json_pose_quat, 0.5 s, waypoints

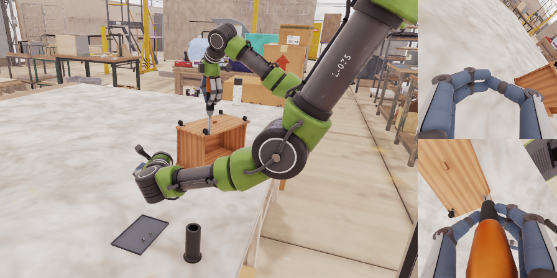R 632 -149 310, -1 -1 -100, -89 46 0, 19, tips 0 -18 145, 12 20 146, -12 17 147. L 696 130 128, 82 -40 -42, -16 -86 49, 0, tips 0 5 130, 12 -4 130, -12 -5 131. Base. Camera 69 776 565, 48 -80 -35, -85 -53 4
{"right": {"position": [0.632, -0.149, 0.310], "rotation": [0.008, 0.520, -0.854, 0.004], "gripper": 0.019, "thumb": [0.000, -0.018, 0.145], "index": [0.012, 0.020, 0.146], "middle": [-0.012, 0.017, 0.147]}, "left": {"position": [0.696, 0.130, 0.128], "rotation": [0.263, 0.841, 0.051, 0.470], "gripper": 0.000, "thumb": [0.000, 0.005, 0.130], "index": [0.012, -0.004, 0.130], "middle": [-0.012, -0.005, 0.131]}, "base": [0.000, 0.000, 0.000]}

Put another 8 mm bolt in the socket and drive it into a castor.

{"right": {"position": [0.632, -0.149, 0.295], "rotation": [0.009, 0.519, -0.854, 0.002], "gripper": 0.004, "thumb": [0.000, 0.002, 0.135], "index": [0.012, 0.002, 0.140], "middle": [-0.012, 0.000, 0.140]}, "left": {"position": [0.697, 0.129, 0.128], "rotation": [0.261, 0.845, 0.051, 0.465], "thumb": [0.000, 0.004, 0.130], "middle": [-0.012, -0.003, 0.131]}, "base": [0.000, 0.000, 0.001]}
